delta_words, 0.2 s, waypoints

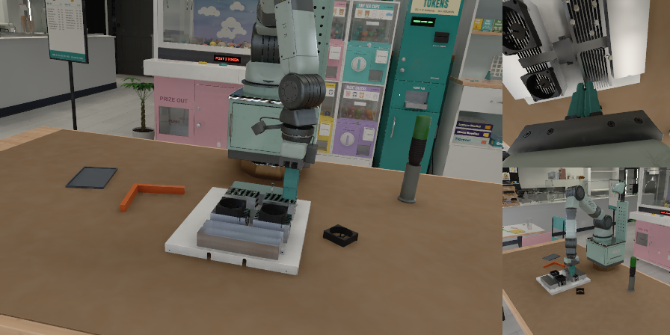R 109 342 828, -1 100 0, 26 0 97, 5. Camera 428, 2 33 94, 100 -7 0

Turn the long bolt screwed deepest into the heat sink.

R right 0 ccw 27 close 5
